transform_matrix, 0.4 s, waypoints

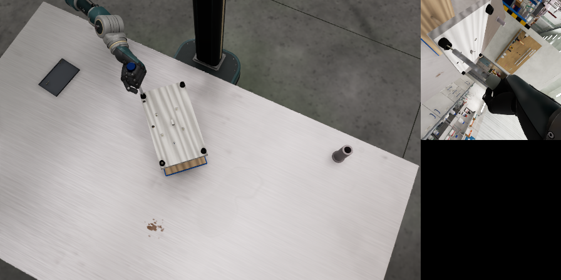R 570 45 312, 96 26 -10, -27 95 -13, 0, tips 35 64 102, 20 38 67, 5 37 67, -9 33 62, -22 32 59. Base. Camera 885 477 1310, -28 -13 -95, -44 90 1
matrix: -0.064 -0.271 0.960 0.570 -0.155 0.953 0.259 0.045 -0.986 -0.132 -0.103 0.312; gripper: 0.000; thumb: 0.035 0.064 0.102; index: 0.020 0.038 0.067; middle: 0.005 0.037 0.067; ring: -0.009 0.033 0.062; little: -0.022 0.032 0.059
base: 0.000 0.000 0.000

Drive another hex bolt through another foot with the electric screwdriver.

matrix: -0.075 -0.272 0.959 0.569 -0.149 0.954 0.259 0.045 -0.986 -0.123 -0.113 0.310; thumb: 0.035 0.065 0.101; index: 0.021 0.044 0.056; middle: 0.006 0.045 0.060; ring: -0.011 0.043 0.058; little: -0.022 0.041 0.048
